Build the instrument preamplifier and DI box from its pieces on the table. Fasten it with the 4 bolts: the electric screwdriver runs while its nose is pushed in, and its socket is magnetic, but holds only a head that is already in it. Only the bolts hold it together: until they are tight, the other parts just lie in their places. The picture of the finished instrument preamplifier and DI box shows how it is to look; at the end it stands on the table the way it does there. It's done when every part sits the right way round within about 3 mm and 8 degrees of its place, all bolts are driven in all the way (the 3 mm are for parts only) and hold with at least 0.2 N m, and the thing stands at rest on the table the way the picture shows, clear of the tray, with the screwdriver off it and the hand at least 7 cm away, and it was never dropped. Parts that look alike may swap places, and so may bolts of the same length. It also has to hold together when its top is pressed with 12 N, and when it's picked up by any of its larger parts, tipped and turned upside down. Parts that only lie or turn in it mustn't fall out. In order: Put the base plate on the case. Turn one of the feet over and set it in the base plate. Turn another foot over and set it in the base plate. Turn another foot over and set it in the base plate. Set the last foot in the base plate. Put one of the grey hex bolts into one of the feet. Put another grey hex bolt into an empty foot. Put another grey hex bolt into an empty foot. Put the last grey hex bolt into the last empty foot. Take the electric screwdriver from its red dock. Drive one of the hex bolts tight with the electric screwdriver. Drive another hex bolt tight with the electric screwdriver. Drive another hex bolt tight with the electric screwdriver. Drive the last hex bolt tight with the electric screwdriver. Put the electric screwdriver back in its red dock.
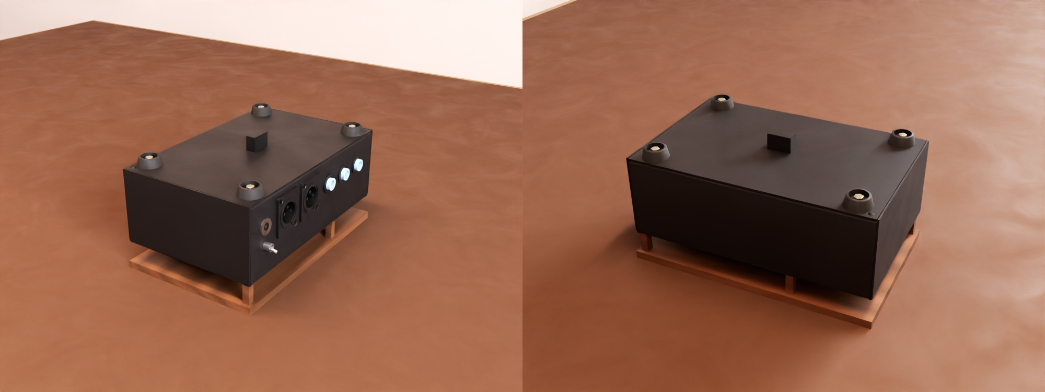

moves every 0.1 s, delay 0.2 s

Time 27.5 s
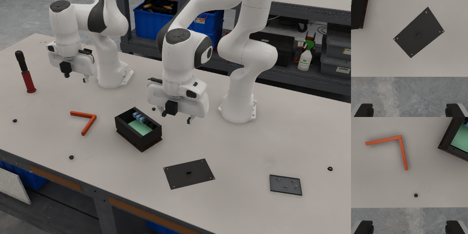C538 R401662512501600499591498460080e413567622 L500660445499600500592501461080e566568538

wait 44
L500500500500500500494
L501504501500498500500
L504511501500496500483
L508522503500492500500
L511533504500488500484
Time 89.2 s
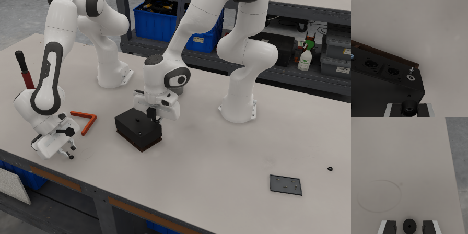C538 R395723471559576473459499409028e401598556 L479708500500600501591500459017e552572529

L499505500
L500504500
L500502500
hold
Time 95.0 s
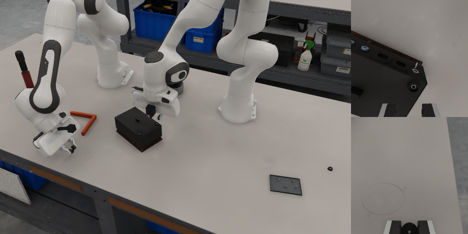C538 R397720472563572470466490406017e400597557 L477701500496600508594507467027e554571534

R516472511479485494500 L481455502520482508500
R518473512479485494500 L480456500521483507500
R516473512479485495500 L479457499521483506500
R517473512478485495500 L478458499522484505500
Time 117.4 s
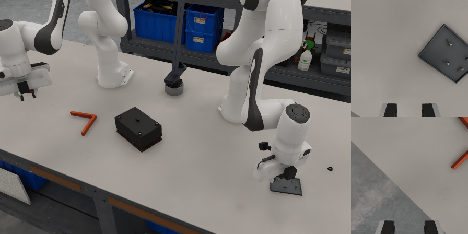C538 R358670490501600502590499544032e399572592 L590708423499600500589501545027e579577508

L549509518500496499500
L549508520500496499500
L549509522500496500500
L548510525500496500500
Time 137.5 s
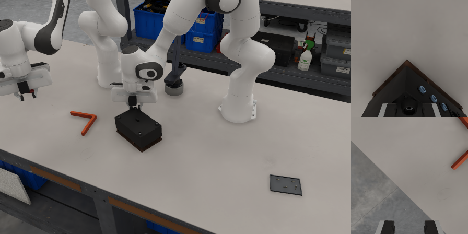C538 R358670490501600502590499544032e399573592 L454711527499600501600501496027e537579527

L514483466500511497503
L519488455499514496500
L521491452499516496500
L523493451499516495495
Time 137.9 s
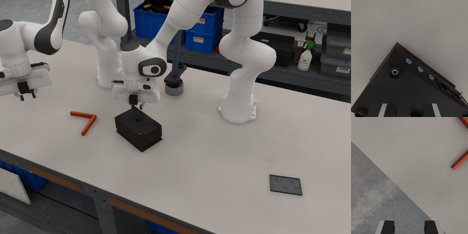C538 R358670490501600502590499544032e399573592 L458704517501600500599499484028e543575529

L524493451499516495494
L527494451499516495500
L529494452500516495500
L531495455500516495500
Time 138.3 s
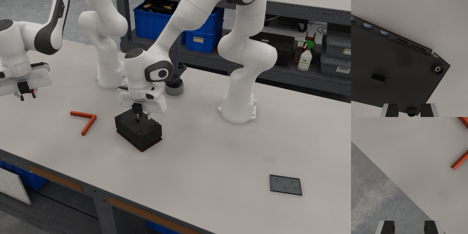C538 R358670490501600502590499544032e399572592 L468701496508600498591492460024e548574528

L533496457500516495500
L536497458500516495500
L538498459500515495503
L540499462500515495500
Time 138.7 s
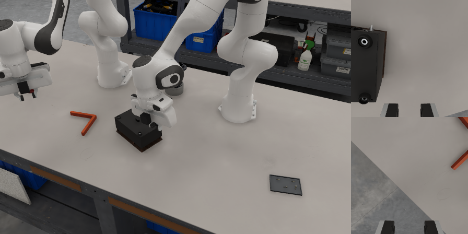C538 R358670490501600502590499544032e399573592 L482699477514599496578486439024e552573527

L541499465501516495495
L544500467501516495500
L546501469501516494500
L547502471501515494500
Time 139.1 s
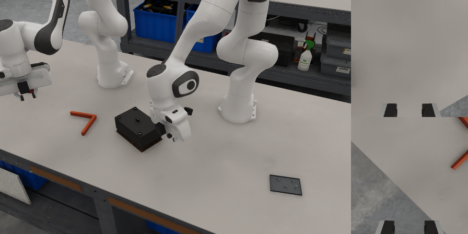C538 R358670490501600502590499544032e399573592 L499699461519598493560483422022e557572525

L547502473502515494500
L549504476502515494500
L551505479502516494500
L552506482502516494500
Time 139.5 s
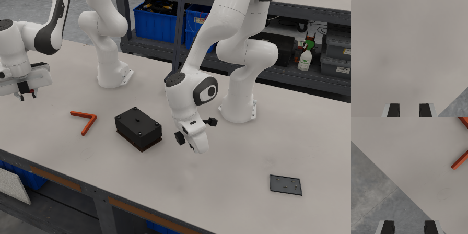C538 R358670490501600502590499544032e399572592 L519700449526596490538481409021e561571524

L552506485503515494500
L553508488503515494500
L554508490503515494500
L554510494503515494500
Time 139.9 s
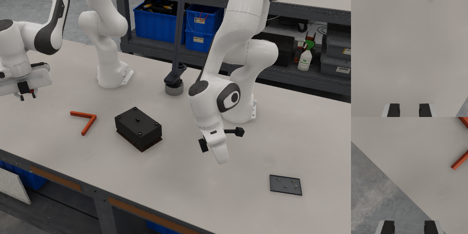C538 R358670490501600502590499544032e399572592 L541702442531594488514483402021e565571522

L553511496504514493500
L553513499504514493500
L553513501504515493500
L551513503504514494500
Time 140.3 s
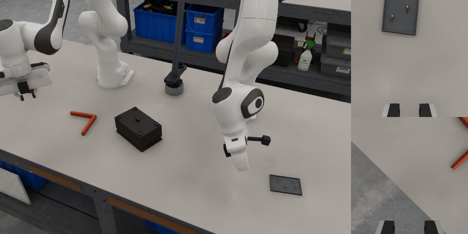C538 R358670490501600502590499544032e399572592 L564707440537592485489488401021e570572520

L546511503504512494500
L537509503503509495500
L526506502502507497500
L517504501502504498500
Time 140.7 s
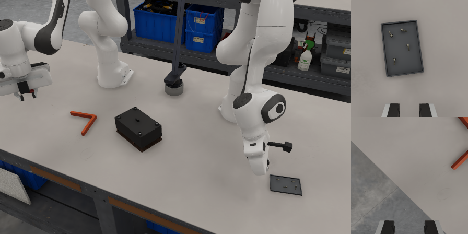C538 R358670490501600502590499544032e399572592 L585712441542589482469496405021e575573515

L511503501501503498500
L507501501
L505501501
L502500500500500500500
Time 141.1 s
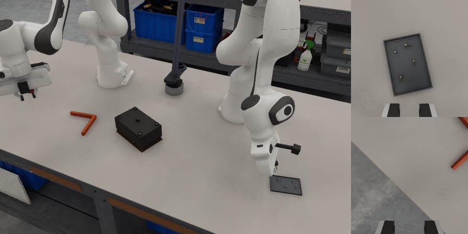C538 R358670490501600502590499544032e399573592 L592714442543588481462499407021e578574513

hold
hold
hold
hold
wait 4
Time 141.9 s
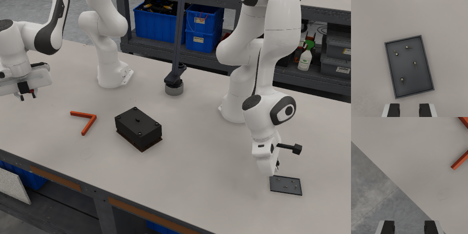C538 R358670490501600502590499544032e399573592 L593714442543588481462499407021e578574513

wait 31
L500500500500500500503
L504501500500497498500
L510503500500492496492
L518505499500486493500
L523507499500481491489
L525508498500478489500e502510481
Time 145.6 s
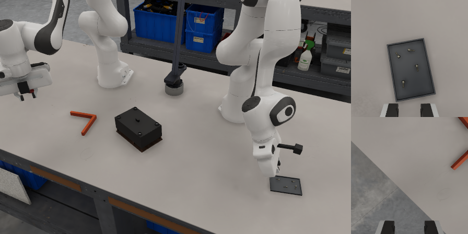C538 R358670490501600502590499544032e399573592 L594714442547587484467500406024e578575512

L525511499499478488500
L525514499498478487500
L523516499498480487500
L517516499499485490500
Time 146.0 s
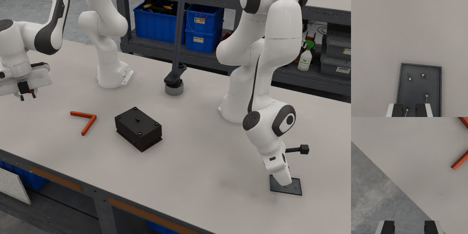C538 R358670490501600502590499544032e399572592 L605718441561579500497502400013e578579505

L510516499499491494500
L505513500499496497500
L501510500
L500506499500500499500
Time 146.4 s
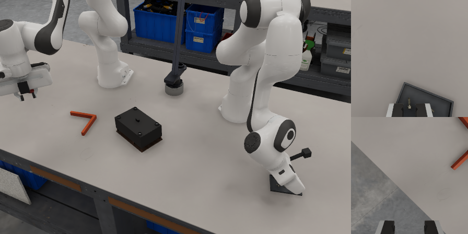C538 R358670490501600502590499544032e399572592 L612725441570570514520499402013e578586494

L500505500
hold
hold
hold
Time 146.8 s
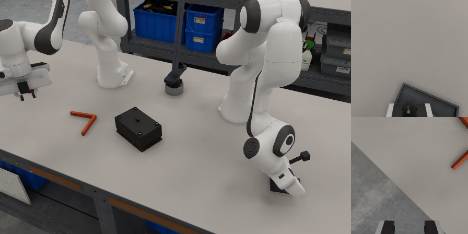C538 R358670490501600502590499544032e399572592 L613728441571569515522498402013e578589492

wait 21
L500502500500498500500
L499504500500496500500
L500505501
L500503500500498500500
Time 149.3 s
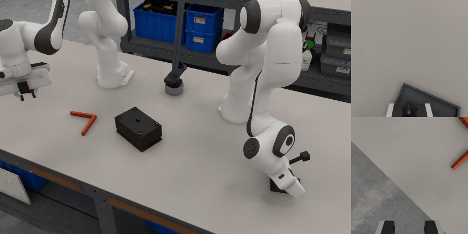C538 R358670490501600502590499544032e399573592 L613729441571569515522498403013e578589491

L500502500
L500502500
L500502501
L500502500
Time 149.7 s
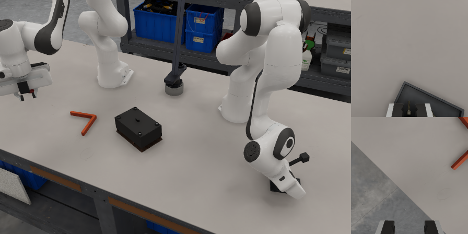C538 R358670490501600502590499544032e399573592 L613730441570569518526498403013e578590490

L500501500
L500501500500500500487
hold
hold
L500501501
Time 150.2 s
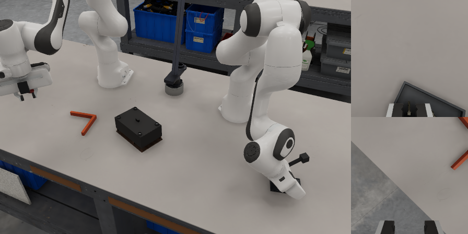C538 R358670490501600502590499544032e399573592 L613731441570569518526498403013e578591489

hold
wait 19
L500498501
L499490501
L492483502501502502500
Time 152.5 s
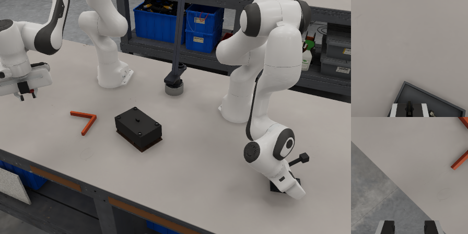C538 R358670490501600502590499544032e399573592 L613731441570569518526498403006e578591489

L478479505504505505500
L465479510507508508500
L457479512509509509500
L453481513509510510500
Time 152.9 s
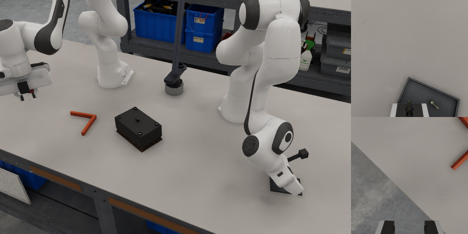C538 R358670490501600502590499544032e399573592 L609725442568571517522502403006e577586495

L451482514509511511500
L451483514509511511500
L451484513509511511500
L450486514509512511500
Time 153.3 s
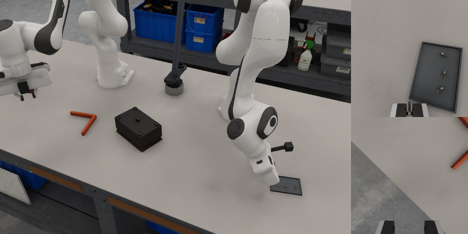C538 R358670490501600502590499544032e399573592 L589717448560578516506516401006e573578506

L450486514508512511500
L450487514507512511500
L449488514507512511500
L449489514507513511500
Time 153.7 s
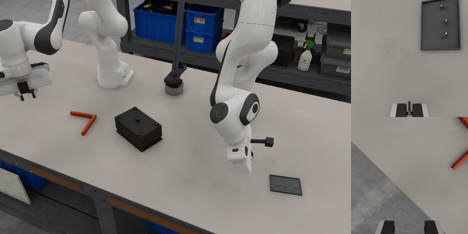C538 R358670490501600502590499544032e399573592 L568710454551585516485527405006e569573516

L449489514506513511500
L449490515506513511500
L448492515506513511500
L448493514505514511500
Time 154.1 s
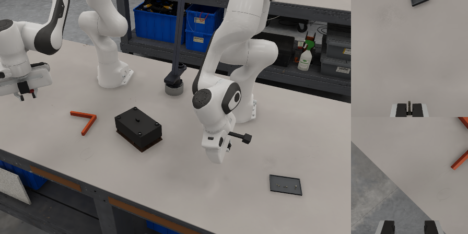C538 R358670490501600502590499544032e399573592 L547705460541590515462532413006e565571524

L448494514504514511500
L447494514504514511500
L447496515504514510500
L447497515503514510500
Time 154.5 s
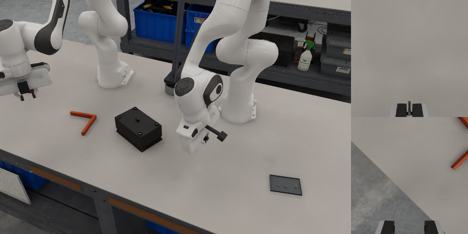C538 R358670490501600502590499544032e399573592 L525702467530594514441530425006e562570528

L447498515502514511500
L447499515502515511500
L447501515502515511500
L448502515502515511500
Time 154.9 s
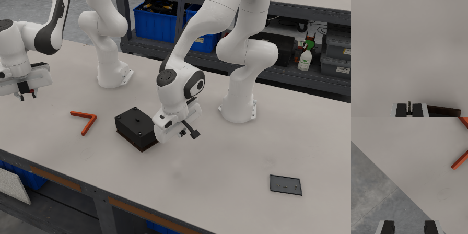C538 R358670490501600502590499544032e399573592 L503700473519597513423523441006e558571528

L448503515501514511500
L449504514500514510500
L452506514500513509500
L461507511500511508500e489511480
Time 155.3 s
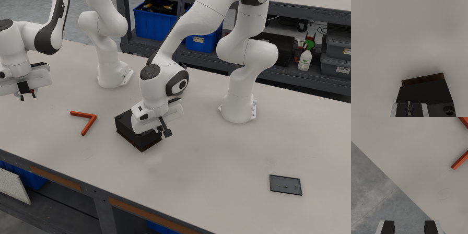C538 R358670490501600502590499544032e399572592 L481700479507599512409512460006e553573523

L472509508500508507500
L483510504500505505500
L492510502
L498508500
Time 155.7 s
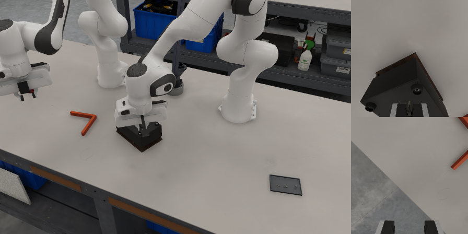C538 R358670490501600502590499544032e399572592 L465703484499599512403502476006e549578515

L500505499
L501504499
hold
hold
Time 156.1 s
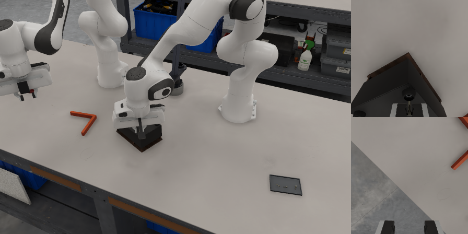C538 R358670490501600502590499544032e399572592 L463707485497599512403500478006e547580513

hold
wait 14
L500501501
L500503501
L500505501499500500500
